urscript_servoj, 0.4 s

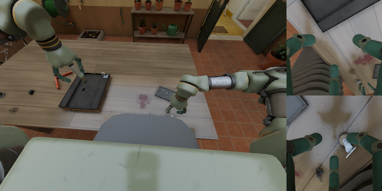R joints 80 41 -103 132 -139 98 63, 347 -163 818, 0 -1 -100, -100 -1 0, 47, tips 0 -32 147, 28 16 147, -27 15 147. L joints 103 67 -87 120 -121 124 10, 391 338 1020, 0 0 -100, 100 -1 0, 69, tips 0 43 147, 37 -21 146, -37 -21 146. Torso joints 339. Base. Camera 94 6 1359, 53 4 -85, 7 -100 0
servoj([1.4022, 0.7214, -1.7897, 2.3081, -2.4199, 1.7099, 1.0925]) # right
rq_move(171) # right
set_thumb([0.000, -0.032, 0.147]) # right
set_index([0.028, 0.016, 0.147]) # right
set_middle([-0.027, 0.015, 0.147]) # right
servoj([1.8019, 1.1743, -1.5250, 2.0973, -2.1175, 2.1694, 0.1765]) # left
rq_move(131) # left
set_thumb([0.000, 0.043, 0.147]) # left
set_index([0.037, -0.021, 0.146]) # left
set_middle([-0.037, -0.021, 0.146]) # left
set_torso([0.339])
set_base([0.000, 0.000, 0.0000])

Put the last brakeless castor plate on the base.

servoj([1.3813, 0.7342, -1.7935, 2.3546, -2.4495, 1.7256, 1.1527]) # right
set_thumb([0.000, -0.031, 0.147]) # right
set_index([0.037, -0.022, 0.146]) # left
set_middle([-0.037, -0.022, 0.146]) # left
set_base([0.000, 0.000, -0.0001])
